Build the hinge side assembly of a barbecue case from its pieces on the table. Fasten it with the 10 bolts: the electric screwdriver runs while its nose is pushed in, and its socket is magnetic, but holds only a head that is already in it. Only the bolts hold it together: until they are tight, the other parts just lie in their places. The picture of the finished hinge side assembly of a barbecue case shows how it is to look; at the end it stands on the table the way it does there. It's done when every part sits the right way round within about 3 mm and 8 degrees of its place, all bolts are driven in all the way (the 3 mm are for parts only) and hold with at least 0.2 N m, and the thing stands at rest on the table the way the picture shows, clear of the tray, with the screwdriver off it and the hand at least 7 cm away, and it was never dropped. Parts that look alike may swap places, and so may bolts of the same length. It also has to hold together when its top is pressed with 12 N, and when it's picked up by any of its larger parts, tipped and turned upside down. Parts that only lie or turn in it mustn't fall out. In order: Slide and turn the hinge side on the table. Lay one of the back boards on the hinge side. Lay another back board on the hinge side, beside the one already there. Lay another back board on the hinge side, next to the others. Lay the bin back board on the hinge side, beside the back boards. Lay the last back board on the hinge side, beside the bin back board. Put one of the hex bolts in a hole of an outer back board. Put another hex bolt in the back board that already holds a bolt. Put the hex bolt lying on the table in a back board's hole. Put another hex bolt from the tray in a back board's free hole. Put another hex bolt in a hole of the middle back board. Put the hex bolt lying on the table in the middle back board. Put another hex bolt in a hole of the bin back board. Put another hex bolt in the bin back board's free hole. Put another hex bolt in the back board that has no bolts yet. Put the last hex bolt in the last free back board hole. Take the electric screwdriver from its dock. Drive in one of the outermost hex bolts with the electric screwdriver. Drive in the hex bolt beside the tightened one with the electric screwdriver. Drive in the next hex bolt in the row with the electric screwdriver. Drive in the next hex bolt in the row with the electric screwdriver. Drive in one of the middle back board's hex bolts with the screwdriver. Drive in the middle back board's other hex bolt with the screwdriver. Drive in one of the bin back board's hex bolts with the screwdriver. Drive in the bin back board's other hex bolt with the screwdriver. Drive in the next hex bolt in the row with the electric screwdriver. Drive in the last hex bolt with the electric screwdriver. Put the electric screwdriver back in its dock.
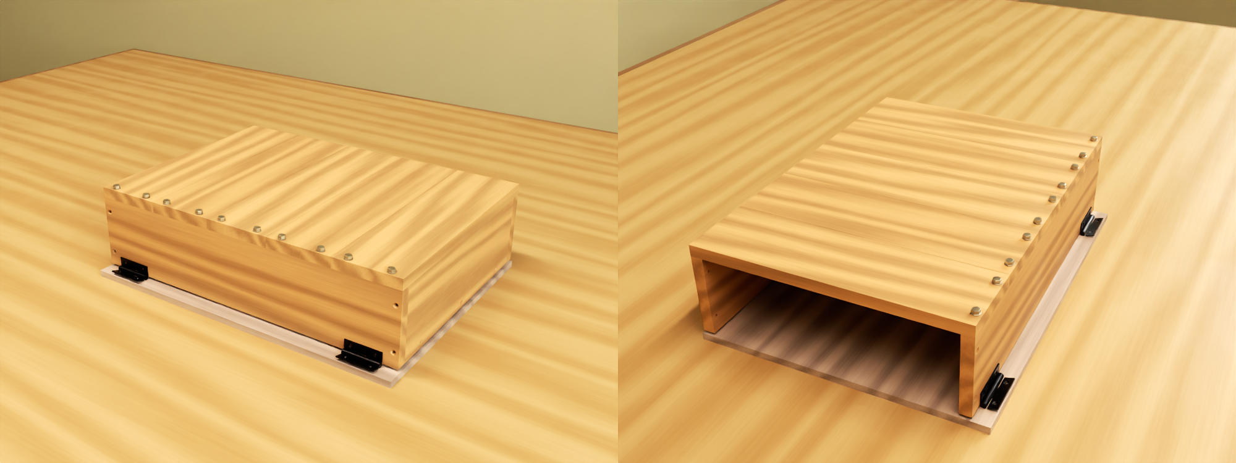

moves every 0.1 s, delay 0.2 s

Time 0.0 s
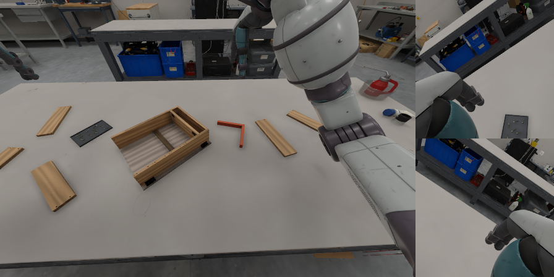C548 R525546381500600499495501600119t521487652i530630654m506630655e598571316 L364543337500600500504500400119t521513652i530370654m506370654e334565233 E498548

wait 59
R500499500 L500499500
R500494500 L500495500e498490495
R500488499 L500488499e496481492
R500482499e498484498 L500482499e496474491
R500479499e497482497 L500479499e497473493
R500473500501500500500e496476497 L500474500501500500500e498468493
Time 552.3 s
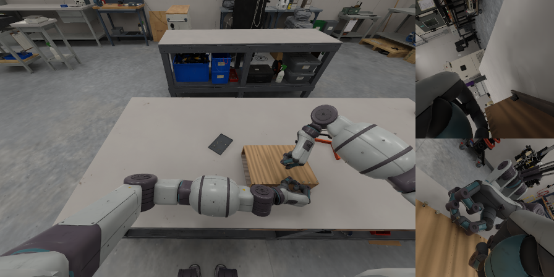C551 R585642335462591515460499408000t547578627i530552580m507550580e653591251 L600650314556524579419497558000t524450633i528434635m509445585e436629294 E500550

hold
L500502500
hold
L500502500
hold
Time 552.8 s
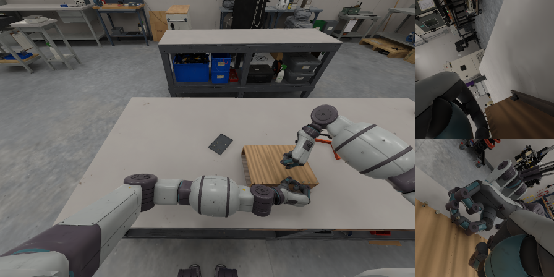C551 R585642335462591515460499408000t547578627i530552580m507550580e653591251 L600651314556524579419497558000t525450633i528434635m509445585e436629294 E500550

hold
hold
Lt500499500
hold
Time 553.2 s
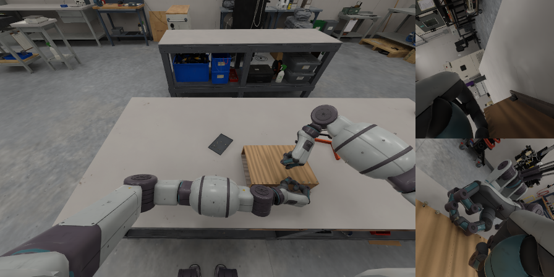C551 R585642335462591515460499408000t547578627i530552580m507550580e653591251 L600651314556524579419497558000t525450633i528434635m509445585e436629294 E500550

hold
Lt500498499i500501500
hold
hold
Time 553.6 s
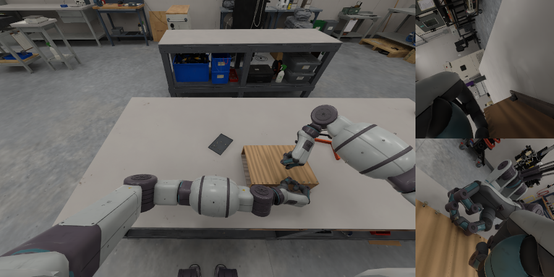C551 R585642335462591515460499408000t547579627i530552580m507550580e653591251 L600651314556524579419497558000t525450633i528435635m509445585e436629294 E500550

hold
Lt500499499
Rt499501499 Lt500502500i500498500m500501503
L500500500t500506500i499493500m500501506
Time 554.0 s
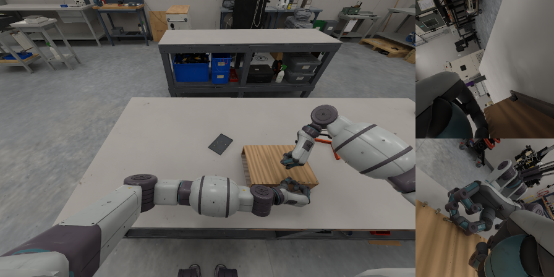C551 R585642335462591515460499408000t547579627i530552580m507550580e653591251 L600651314556524579419497558000t524450633i528435635m509445585e436629294 E500550

Lt500507500i499491500m499500507
Lt500506500
hold
Lm500500501
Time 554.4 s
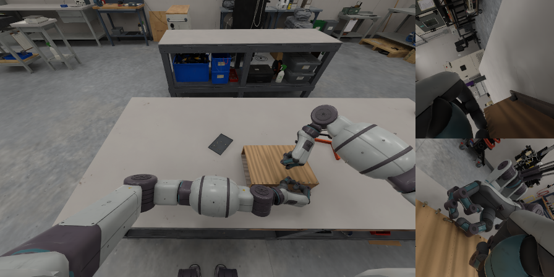C551 R585643335462591515460499408000t546579626i530552580m507550580e653591251 L600651314556524579419497558000t524455633i527428635m509446591e436629294 E500550

hold
hold
hold
hold
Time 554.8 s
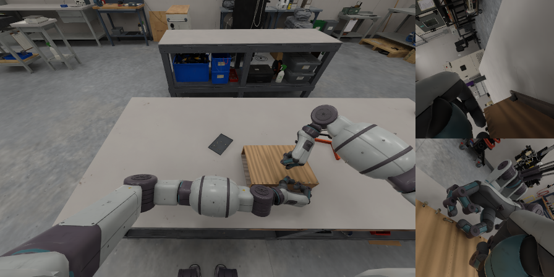C551 R585642335462591515460499408000t546579626i530552580m507550580e653591251 L600651314556524579419497558001t524458633i527426635m508446593e436629294 E500550

hold
hold
hold
hold
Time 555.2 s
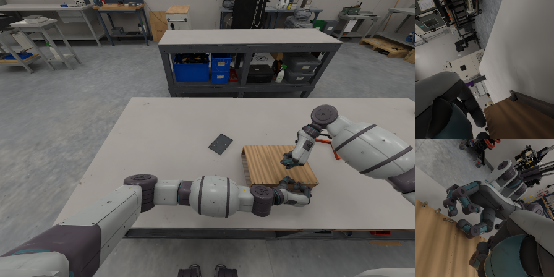C551 R585642335462591515460499408000t546579626i530552580m507550580e653591251 L600651314556524579419497558001t524458633i527426635m508446593e436629294 E500550

hold
hold
hold
hold
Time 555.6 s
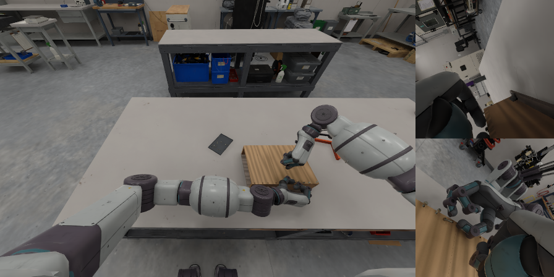C551 R585642335462591515460499408000t546579626i530552580m507550580e653591251 L600651314556524579419497558001t524458633i527426635m508446593e436629294 E500550

hold
hold
hold
L499499499
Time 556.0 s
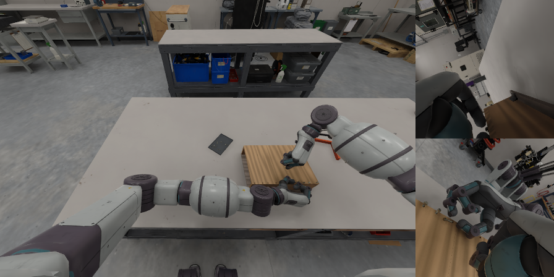C551 R585642335462591515460499408000t546579626i530552580m507550580e653591251 L600651314556524579419497558001t524458633i527426635m508446593e436629294 E500550

L498499497
L497497495
L496495494
L496490494
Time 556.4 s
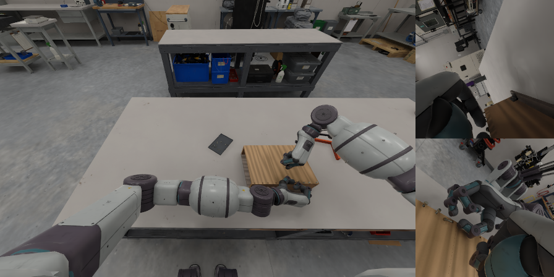C551 R585642335462591515460499408000t546579626i530552580m507550580e653591251 L599650313556524579419497558001t524458633i527426635m508446593e435629293 E500550

L495486493e497492509
L496481493
L496480495
L497482497
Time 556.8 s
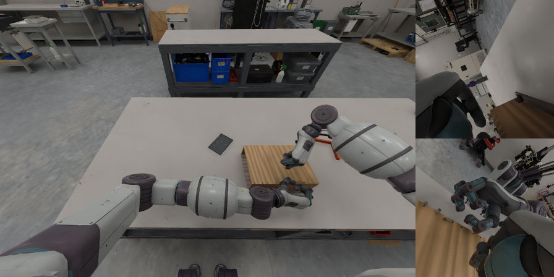C551 R585642335462591515460499408000t546579626i530552580m507550580e653591251 L597646310556524579419497558001t524458633i527426635m508446593e433626296 E500550

L498488498
L499494499
hold
hold
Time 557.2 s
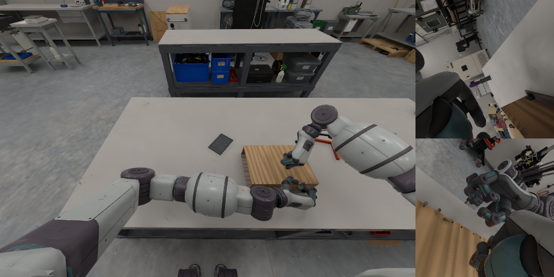C551 R585642335462591515460499408000t546579626i530552580m507550580e653591251 L596639309556525579419497558001t524458633i527426635m508446593e433624299 E500550

hold
hold
hold
hold
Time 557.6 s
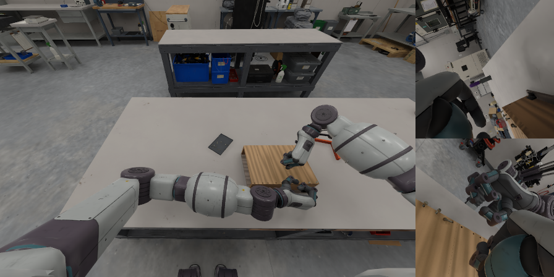C551 R585642335462591515460499408000t546579626i530552580m507550580e653591251 L596639309556524579419497558001t524458633i527426635m508446593e433624299 E500550

hold
hold
hold
hold
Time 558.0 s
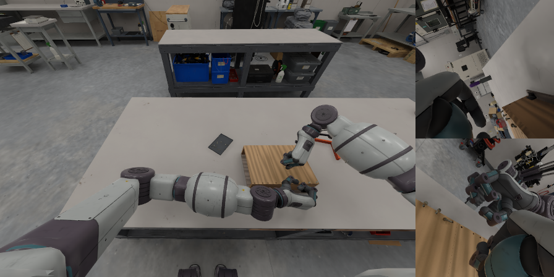C551 R585642335462591515460499408000t546579626i530552580m507550580e653591251 L596639309556524579419497558001t524458633i527426635m508446593e433624299 E500550

hold
hold
hold
hold
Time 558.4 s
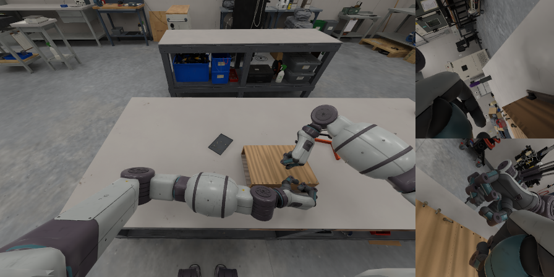C551 R585642335462591515460499408000t546579626i530552580m507550580e653591251 L596639309556524579419497558001t524458633i527426635m508446593e433624299 E500550

hold
hold
hold
hold
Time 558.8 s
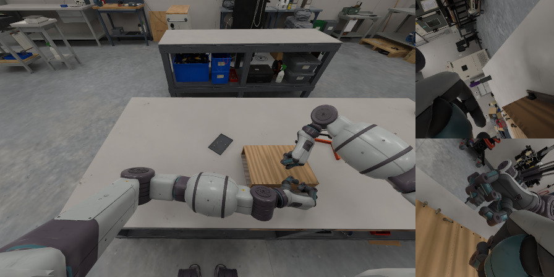C551 R585642335462591515460499408000t546579626i530552580m507550580e653591251 L596639309556524579419497558001t524458633i527426635m508446593e433624299 E500550

hold
hold
hold
hold
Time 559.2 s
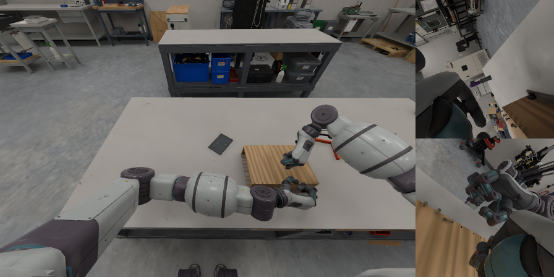C551 R585642335462591515460499408000t546579626i530552580m507550580e653591251 L596639309556524579419497558001t524458633i527426635m508446593e433624299 E500550

hold
hold
hold
hold
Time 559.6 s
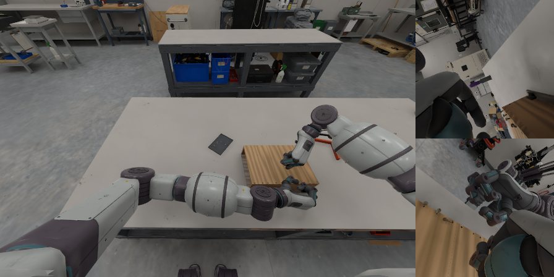C551 R585642335462591515460499408000t546579626i530552580m507550580e653591251 L596639309556524579419497558001t524458633i527426635m508446593e433624299 E500550

hold
hold
hold
hold
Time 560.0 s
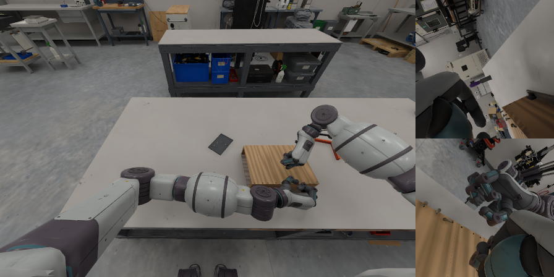C551 R585642335462591515460499408000t546579626i530552580m507550580e653591251 L596639309556524579419497558001t524458633i527426635m508446593e433624299 E500550

hold
hold
hold
hold
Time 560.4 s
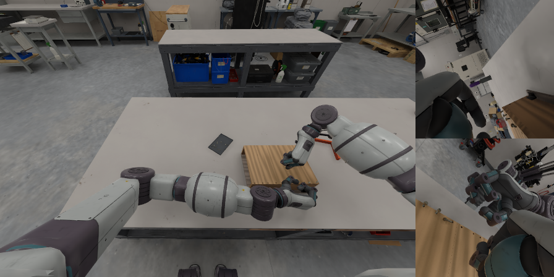C551 R585642335462591515460499408000t546579626i530552580m507550580e653591251 L596639309556524579419497558001t524458633i527426635m508446593e433624299 E500550

hold
hold
hold
hold
